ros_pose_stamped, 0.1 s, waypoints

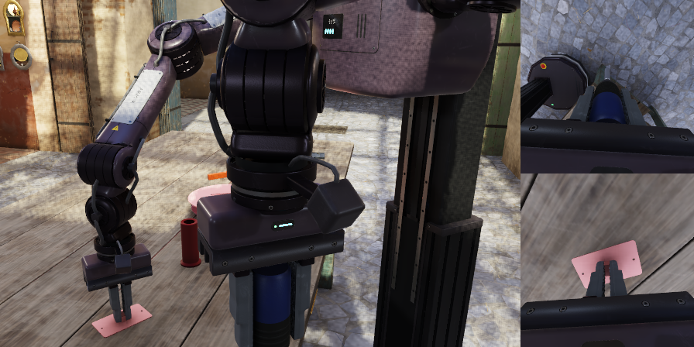R 514 -118 777, 0 0 -100, 100 8 0, 7. L 447 342 1028, 0 0 -100, 100 -8 0, 37. Base. Camera 602 642 1273, -42 -86 -30, -90 43 1
right_pose: {position: {x: 0.5143, y: -0.1184, z: 0.7774}, orientation: {x: -0.679, y: -0.735, z: 0.002, w: 0.001}}
right_gripper: {position: 0.0066}
left_pose: {position: {x: 0.4466, y: 0.3425, z: 1.0280}, orientation: {x: -0.735, y: -0.678, z: 0.001, w: 0.002}}
left_gripper: {position: 0.0368}
base: {forward: 0.0000, left: 0.0000, turn_left: 0.000}

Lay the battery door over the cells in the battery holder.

right_pose: {position: {x: 0.5137, y: -0.1177, z: 0.7873}, orientation: {x: -0.679, y: -0.735, z: 0.000, w: 0.001}}
right_gripper: {position: 0.0000}
left_pose: {position: {x: 0.4466, y: 0.3425, z: 1.0289}, orientation: {x: -0.735, y: -0.678, z: 0.001, w: 0.002}}
left_gripper: {position: 0.0001}
base: {forward: 0.0000, left: 0.0001, turn_left: 0.002}
